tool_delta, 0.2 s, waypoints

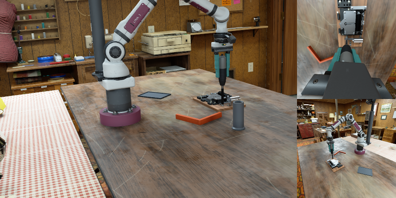R 296 298 1507, 0 100 0, 98 0 22, 32. Camera 450, -2 25 97, 100 7 0

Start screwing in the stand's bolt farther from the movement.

R500500497499499500468
